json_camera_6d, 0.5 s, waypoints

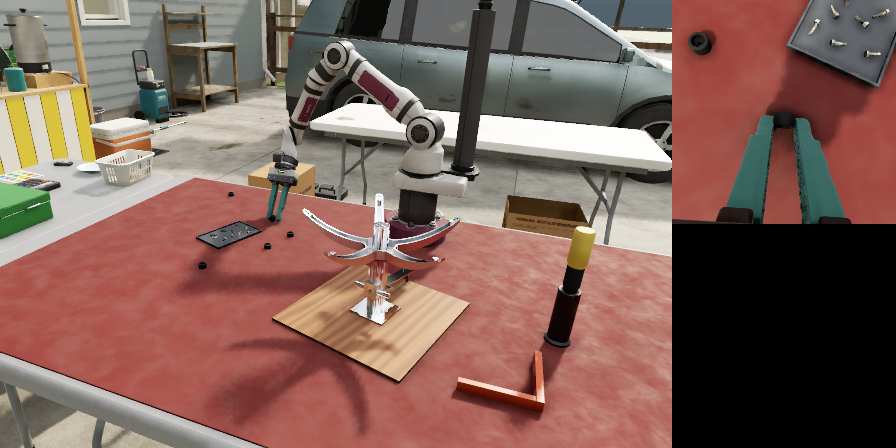R -179 -24 1390, -20 97 -14, -95 -15 29, 18. Camera 557, 3 -92 -40
{"arm": {"position": [-0.179, -0.024, 1.390], "rotation": [-0.255, -0.193, -0.947, -0.946, -0.153, 0.286], "gripper": 0.018}}

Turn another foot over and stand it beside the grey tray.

{"arm": {"position": [-0.180, -0.029, 1.386], "rotation": [-0.309, 0.138, -0.941, -0.946, -0.150, 0.288], "gripper": 0.014}}
